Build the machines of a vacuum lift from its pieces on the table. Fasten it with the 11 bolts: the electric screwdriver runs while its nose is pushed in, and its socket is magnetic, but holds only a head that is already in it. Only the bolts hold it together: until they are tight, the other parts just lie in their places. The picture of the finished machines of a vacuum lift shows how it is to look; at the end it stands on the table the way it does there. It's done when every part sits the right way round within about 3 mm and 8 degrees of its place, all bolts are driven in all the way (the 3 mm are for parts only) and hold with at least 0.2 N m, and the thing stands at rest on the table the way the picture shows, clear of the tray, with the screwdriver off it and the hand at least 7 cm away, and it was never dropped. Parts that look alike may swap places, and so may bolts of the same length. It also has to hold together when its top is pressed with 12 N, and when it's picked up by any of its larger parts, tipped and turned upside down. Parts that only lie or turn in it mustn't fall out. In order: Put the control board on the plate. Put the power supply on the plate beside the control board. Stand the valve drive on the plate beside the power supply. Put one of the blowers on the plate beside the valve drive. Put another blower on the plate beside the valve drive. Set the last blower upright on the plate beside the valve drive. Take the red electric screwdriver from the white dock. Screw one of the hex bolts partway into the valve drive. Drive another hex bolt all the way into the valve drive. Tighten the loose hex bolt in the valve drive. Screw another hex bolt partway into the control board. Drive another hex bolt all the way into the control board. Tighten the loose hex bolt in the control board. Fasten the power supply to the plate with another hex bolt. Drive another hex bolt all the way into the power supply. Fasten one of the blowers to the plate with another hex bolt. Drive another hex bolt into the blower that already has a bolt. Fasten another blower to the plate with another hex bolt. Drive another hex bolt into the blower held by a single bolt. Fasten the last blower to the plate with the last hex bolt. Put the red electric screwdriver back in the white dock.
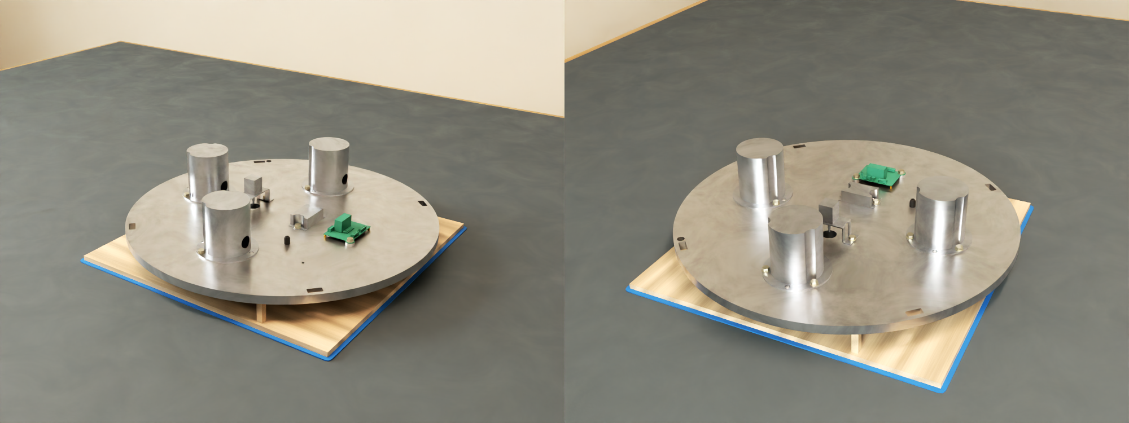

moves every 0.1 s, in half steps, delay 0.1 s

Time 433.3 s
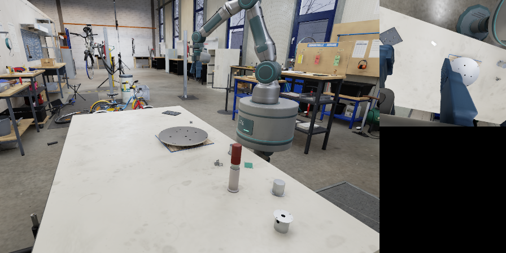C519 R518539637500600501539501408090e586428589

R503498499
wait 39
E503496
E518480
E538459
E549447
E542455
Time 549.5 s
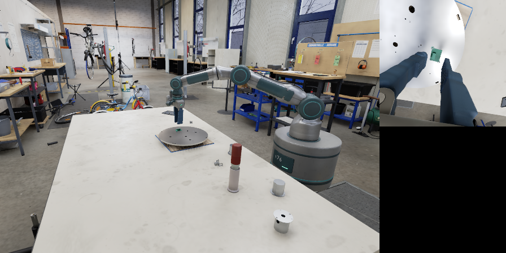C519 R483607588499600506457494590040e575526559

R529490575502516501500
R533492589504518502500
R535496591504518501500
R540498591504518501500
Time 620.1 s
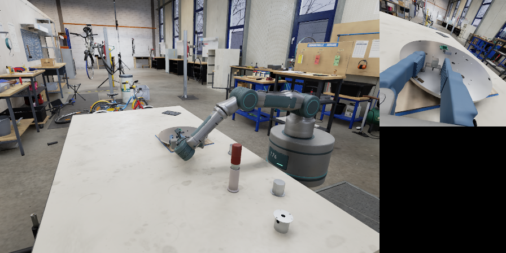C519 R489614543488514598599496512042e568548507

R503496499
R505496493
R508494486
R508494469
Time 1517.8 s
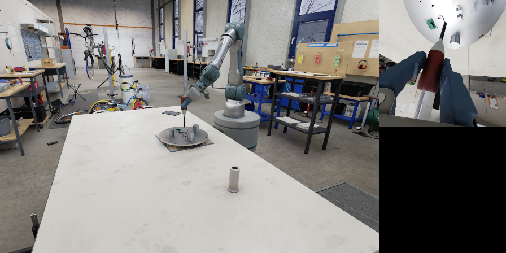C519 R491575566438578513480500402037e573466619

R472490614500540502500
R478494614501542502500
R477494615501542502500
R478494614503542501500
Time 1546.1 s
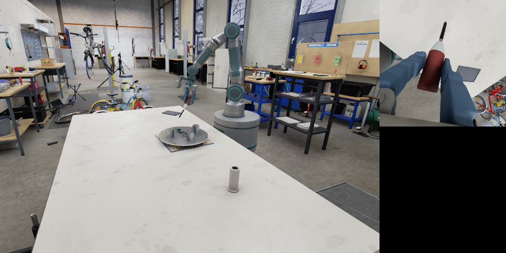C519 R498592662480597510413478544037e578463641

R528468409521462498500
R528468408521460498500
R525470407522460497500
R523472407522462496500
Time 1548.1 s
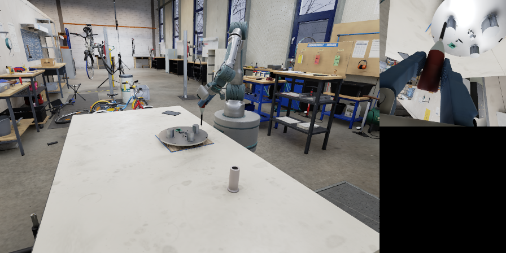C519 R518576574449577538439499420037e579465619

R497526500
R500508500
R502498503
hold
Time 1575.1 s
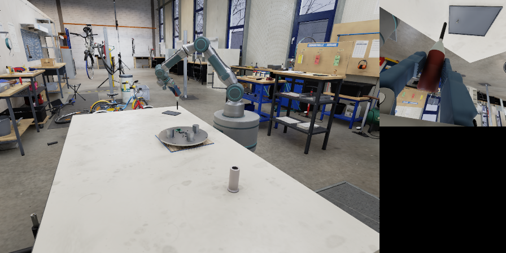C519 R475583707548577542433500575037e524486657

R492540522
R499532504
hold
R504500498
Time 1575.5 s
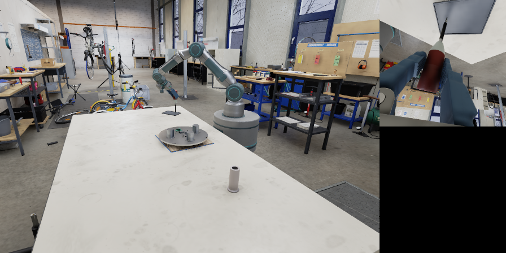C519 R473592714551577539440500580037e518494663

R503496500
hold
hold
hold
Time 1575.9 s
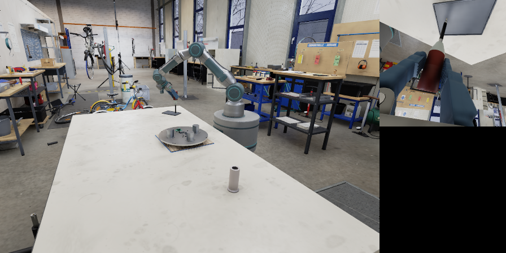C519 R473592714550577539439499580037e518494663

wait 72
R501500498
R500504497
R500506497
R501504496
R499500494500490500500
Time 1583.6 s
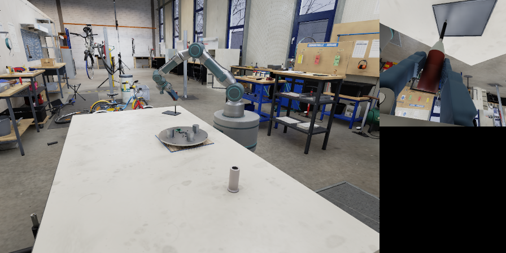C519 R472593714550577539439499580037e517494663

R497500490500478500500
R496500486499462502500
R493500483499450502500
R495498480497446500500
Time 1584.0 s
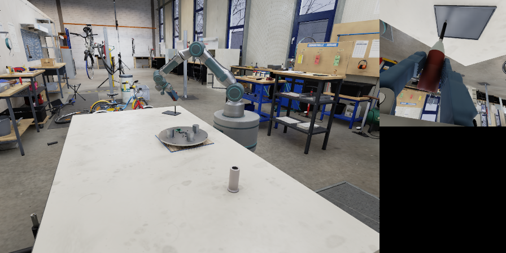C519 R471594712541577549424499565037e521489658

R495498478497444500500
R496498479498444501500
R496496478498444501500
R496496478498446501500
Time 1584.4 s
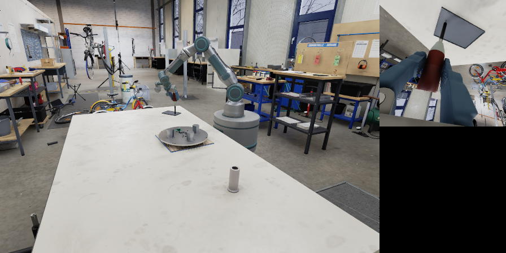C519 R469593708521577561406499534037e527483653

R499498478498446500500
R499498478498446500500
R499498478498448500500
R501498480498460500500
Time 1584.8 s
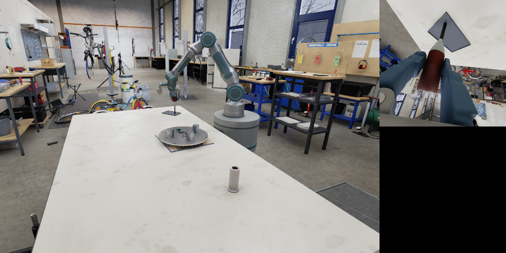C519 R468593704495577564400499493037e537476649

R503498484498474500500
R503498486500488500500
R505496489
R503492497494500498500
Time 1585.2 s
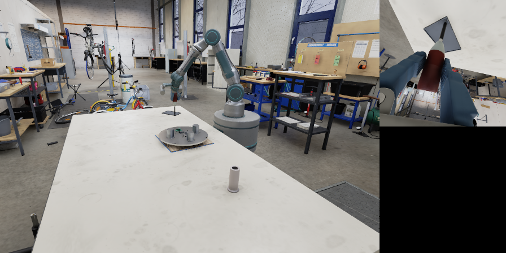C519 R468593700481577561404500471037e543473648

R502486509489498497500
R500488527476496497500
R497494543464494495500
R492500552458492495500
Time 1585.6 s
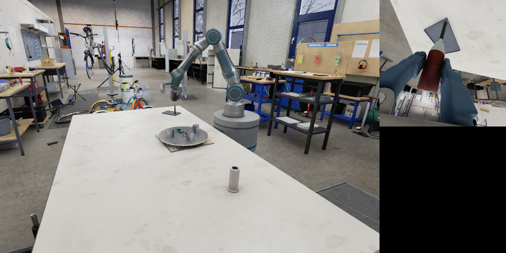C519 R468592702482583553405499470037e545472650

R490508551456492494500
R489512549456490494500
R486520550452490493500
R484528552446488492500
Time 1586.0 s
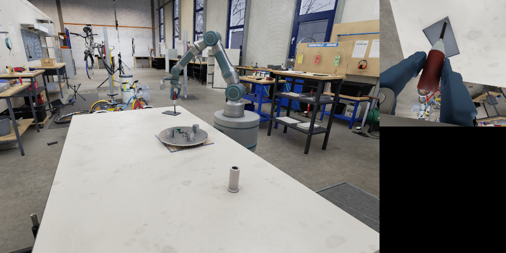C519 R466595715485597519407492465037e541478667

R483538549439486493500
R482546547436486493500
R486544540446490495500
R490536528459492495500
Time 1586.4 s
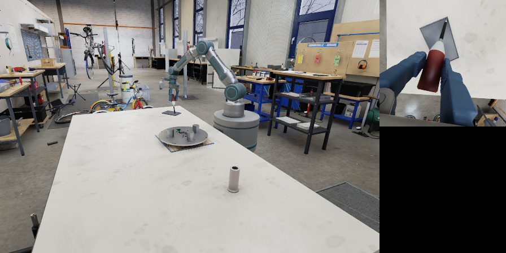C519 R462603725490597479409483463037e532493685

R496518514475494497500
R501506503
R503498499498500499500
hold
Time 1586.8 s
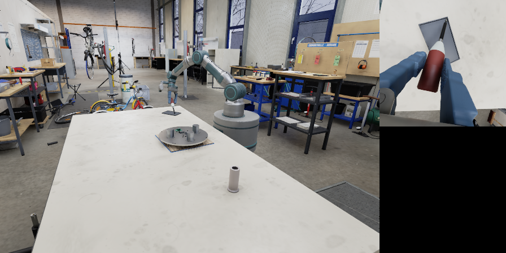C519 R460609729494591459410477463037e526507697

hold
hold
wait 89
R502494496
R500496496500496500500
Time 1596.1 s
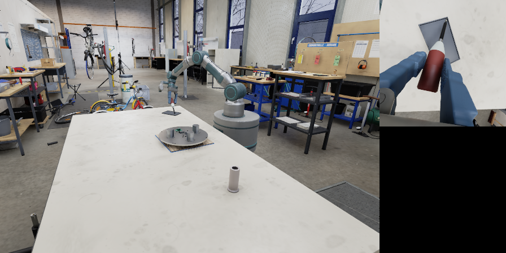C519 R460609729494591459410478463037e526507697

R497496492500492500500
R494498490500492500500
R492496489500490500500
R491496488500488500500
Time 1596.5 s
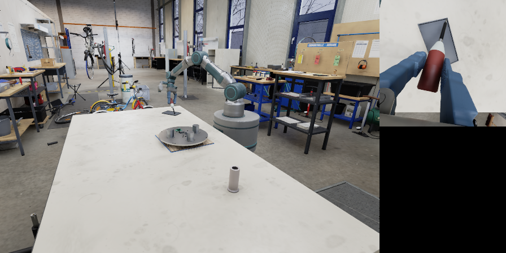C519 R459610728496591459412478459037e525508697

R491498488500488500500
R492500486500488500500
R496500488500490500500
R500498490
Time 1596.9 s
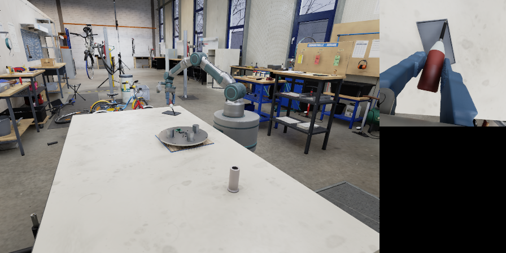C519 R457610725500591459416478451037e522510696

R505498493
R505500496
hold
R504498498
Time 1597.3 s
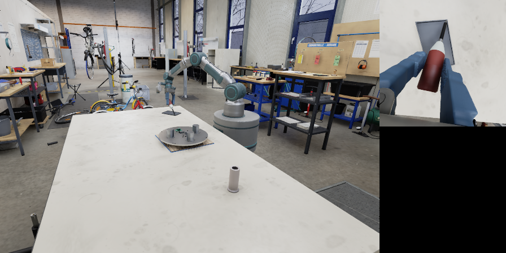C519 R457611724501591459416478450037e521510695

R504496498
R505494496
R505492496
R504492498
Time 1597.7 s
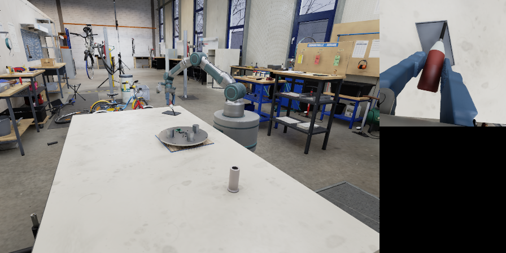C519 R457611724501591458416478450037e522510695

R500490503
R496484512
R495482521
R491482526
